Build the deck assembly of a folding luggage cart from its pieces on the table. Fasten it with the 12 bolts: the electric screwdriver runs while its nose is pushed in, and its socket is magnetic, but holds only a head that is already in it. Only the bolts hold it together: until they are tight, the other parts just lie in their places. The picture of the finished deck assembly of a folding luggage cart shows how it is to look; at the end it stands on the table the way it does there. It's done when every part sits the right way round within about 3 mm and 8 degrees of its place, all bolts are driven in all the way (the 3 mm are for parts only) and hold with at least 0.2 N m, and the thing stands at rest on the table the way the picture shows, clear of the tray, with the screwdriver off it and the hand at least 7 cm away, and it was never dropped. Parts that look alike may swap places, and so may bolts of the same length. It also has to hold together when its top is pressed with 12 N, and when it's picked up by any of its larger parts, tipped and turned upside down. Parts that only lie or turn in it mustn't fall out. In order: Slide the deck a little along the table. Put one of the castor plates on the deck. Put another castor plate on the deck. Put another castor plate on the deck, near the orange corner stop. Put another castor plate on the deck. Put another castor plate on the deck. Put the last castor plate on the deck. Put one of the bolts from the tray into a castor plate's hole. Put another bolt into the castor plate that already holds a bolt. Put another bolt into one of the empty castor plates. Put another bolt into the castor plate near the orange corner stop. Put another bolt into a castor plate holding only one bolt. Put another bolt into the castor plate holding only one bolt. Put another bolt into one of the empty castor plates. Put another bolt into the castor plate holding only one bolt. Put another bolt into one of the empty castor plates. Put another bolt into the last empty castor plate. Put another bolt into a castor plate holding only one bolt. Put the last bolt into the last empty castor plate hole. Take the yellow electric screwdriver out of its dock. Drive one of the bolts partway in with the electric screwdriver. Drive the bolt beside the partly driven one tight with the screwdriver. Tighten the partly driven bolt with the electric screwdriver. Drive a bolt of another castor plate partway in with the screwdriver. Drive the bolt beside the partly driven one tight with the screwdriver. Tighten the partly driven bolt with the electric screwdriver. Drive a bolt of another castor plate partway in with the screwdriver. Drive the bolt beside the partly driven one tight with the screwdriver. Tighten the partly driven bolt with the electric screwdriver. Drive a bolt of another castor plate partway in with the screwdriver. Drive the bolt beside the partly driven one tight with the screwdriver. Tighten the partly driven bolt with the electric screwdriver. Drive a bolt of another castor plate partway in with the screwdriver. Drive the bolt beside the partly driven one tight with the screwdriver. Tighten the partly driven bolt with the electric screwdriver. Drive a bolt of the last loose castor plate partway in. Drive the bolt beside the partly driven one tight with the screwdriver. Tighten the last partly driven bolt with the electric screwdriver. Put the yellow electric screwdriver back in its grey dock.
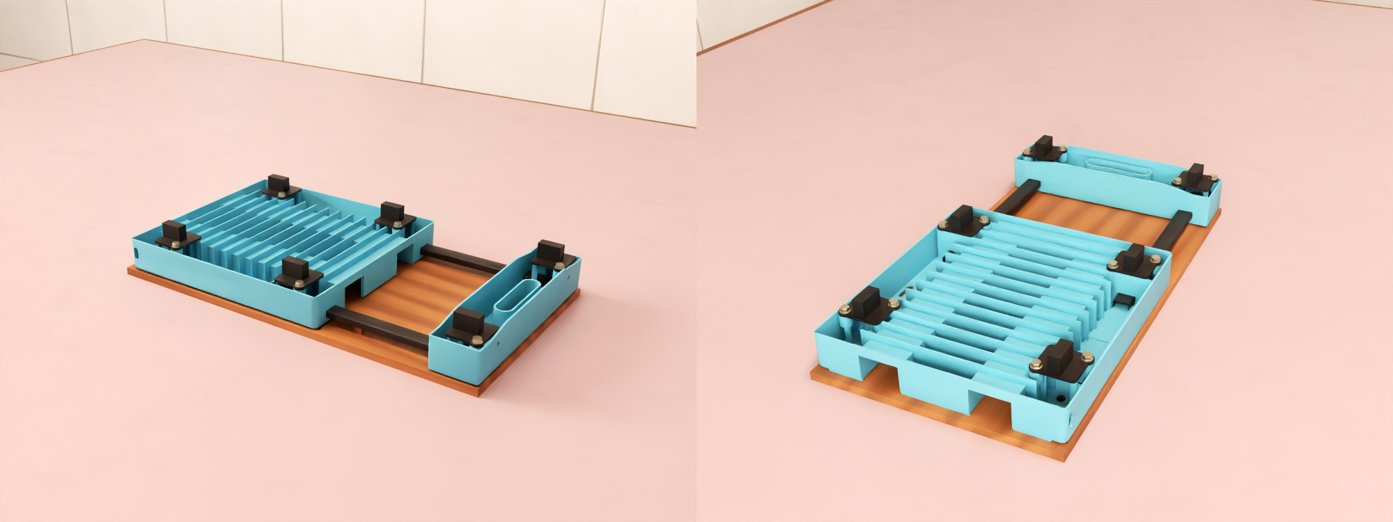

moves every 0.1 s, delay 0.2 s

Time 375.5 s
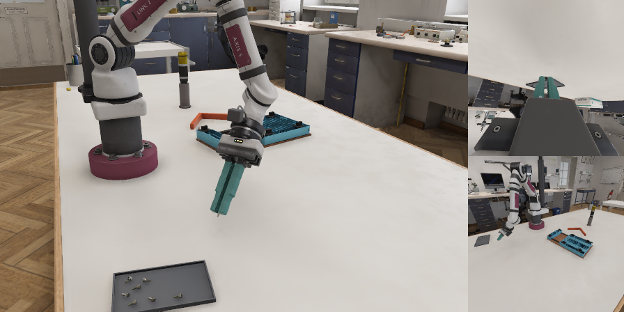C521 R492590420469572438589499454006

R509498559513485497500
R509499559514484498500
R509499560514483498500
R509499561514482499500
R508499560514481500500
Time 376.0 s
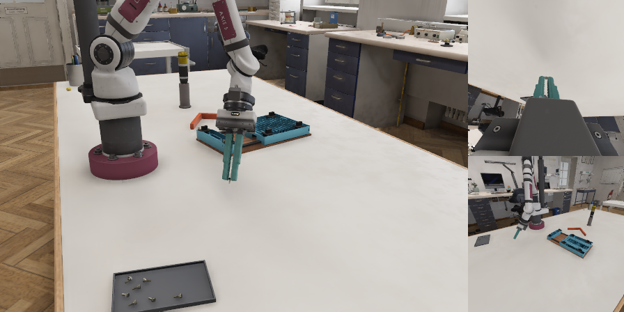C521 R498588450490585449598499480006

R508500560515480501500
R508501560516479502500
R508501561516479503500
R507501561515478503500
R507501561515478504500
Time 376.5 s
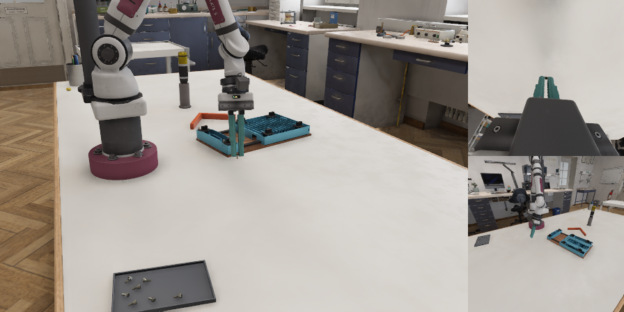C521 R502588482505595469599500515006

R506501560514478506500
R505501554513481506500
R503503542510485505500
R502503527507490503500
R501502513
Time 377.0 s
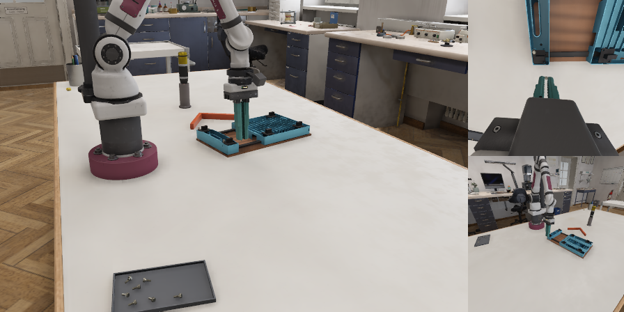C521 R506588512504600493587500550006

hold
hold
R500500500501500500500
hold
hold
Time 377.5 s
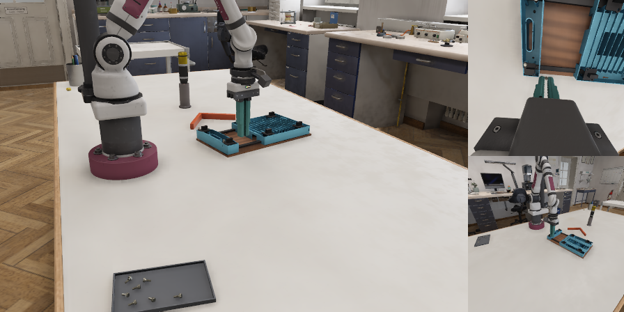C521 R506589519502600499582499557006

hold
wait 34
R496501497
R490501493
R487502490
R487502490
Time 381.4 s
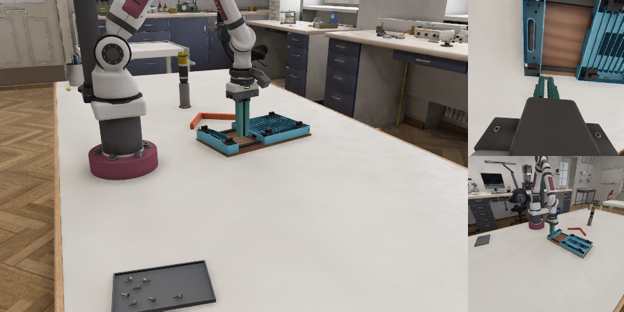C521 R505589518502600499582499557006

R490502492
R495503496
hold
hold
hold
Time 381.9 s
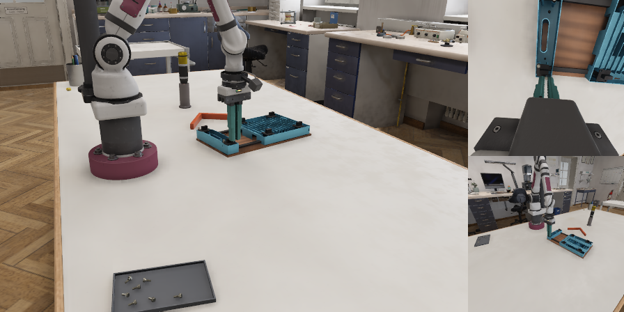C521 R501590514502600499582499557006

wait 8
R500501500
R501502501
hold
R500502500
hold
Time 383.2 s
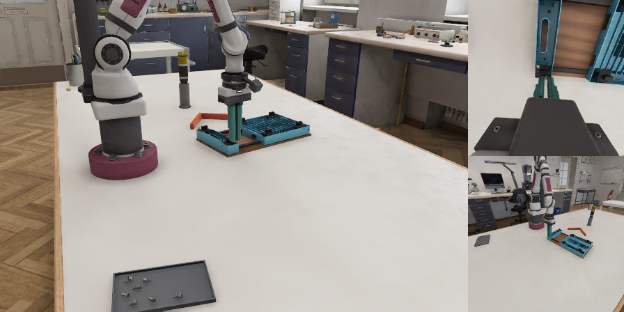C521 R501591515502600499582499557006

R500501500
R500501501
hold
R500500500
hold
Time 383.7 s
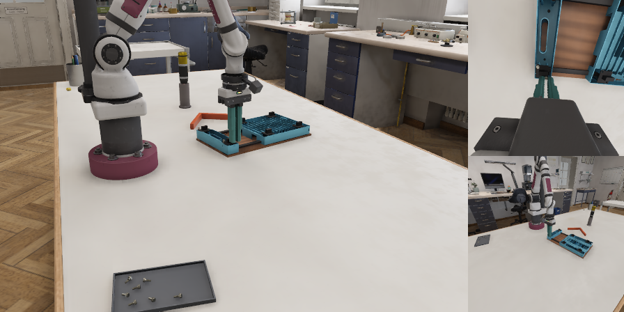C521 R501591515502600499582499557006

R500501500
hold
R500501500
R500501500
R500502500
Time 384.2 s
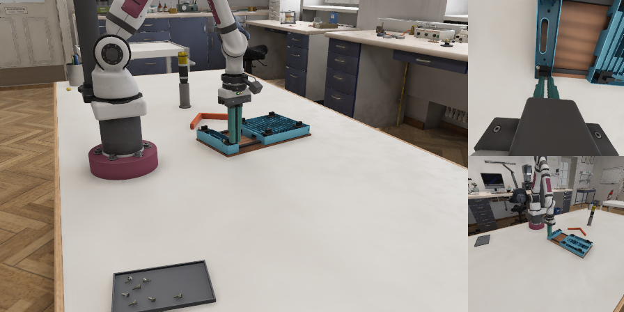C521 R501592515502600499582499557006

hold
R500501501
hold
hold
hold
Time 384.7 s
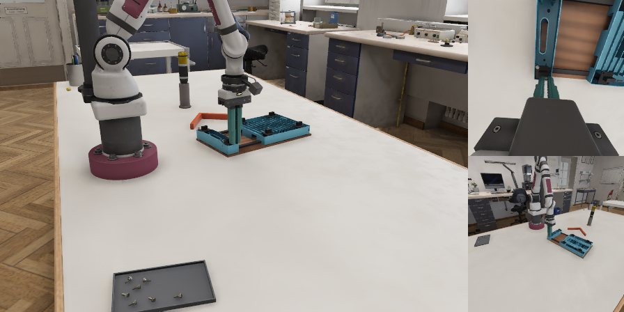C521 R501592515502600499582499557006

hold
hold
hold
hold
hold
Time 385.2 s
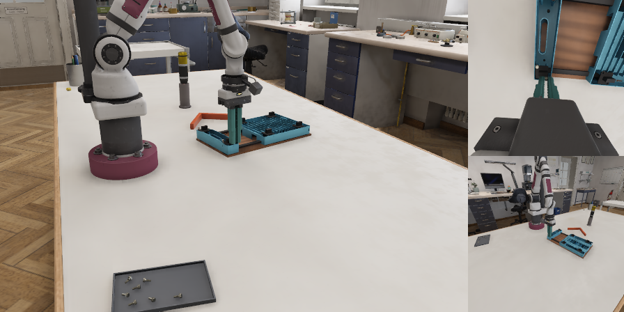C521 R501592515502600499582499557006

hold
hold
hold
R500501499
hold
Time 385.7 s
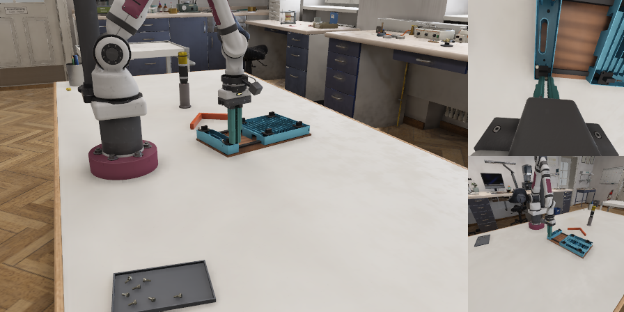C521 R501592515502600499582499557006

R500502499
hold
hold
hold
hold
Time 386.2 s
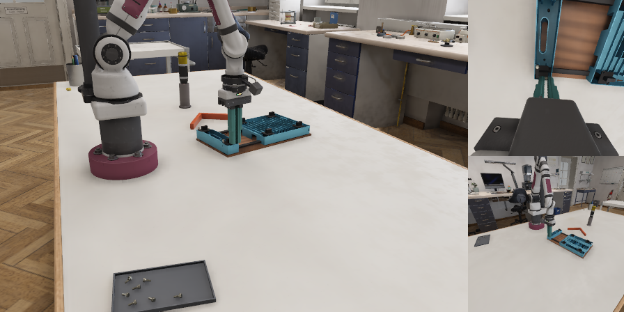C521 R501592515502600499582499557006

hold
hold
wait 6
R499502499
hold
R499502499
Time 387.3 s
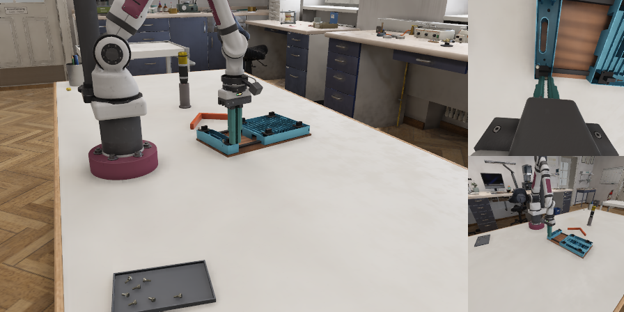C521 R501592515502600500582499557006

hold
R500501499
hold
hold
hold
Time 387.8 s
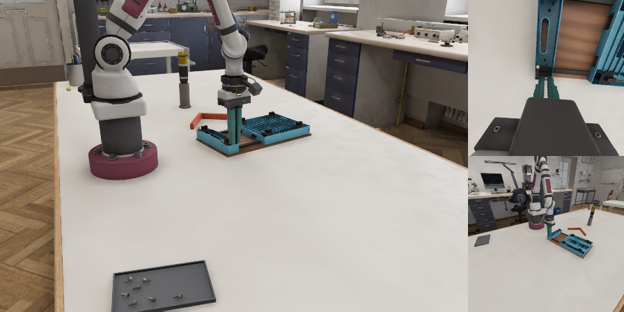C521 R500592515502600500582499557006

hold
hold
hold
hold
hold
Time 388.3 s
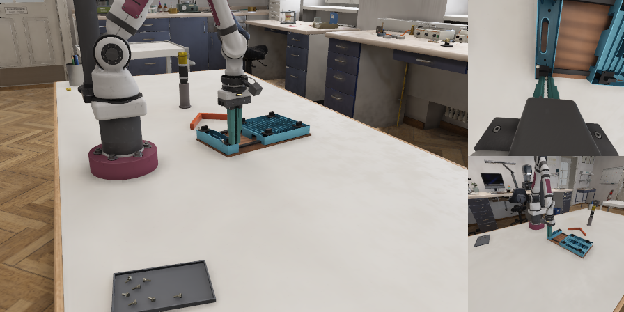C521 R500592515502600500582499557006

hold
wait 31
R500501499500500500504
hold
hold
R500501499499500500500
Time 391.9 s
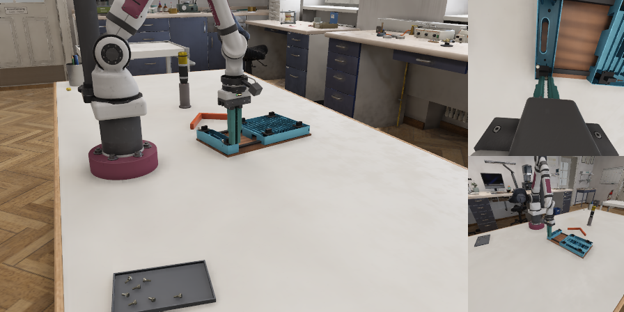C521 R500592515502600500582499557006

R500499500
R500494500
R500488499500501500500
R498488491500506500500
R496491480500513501504
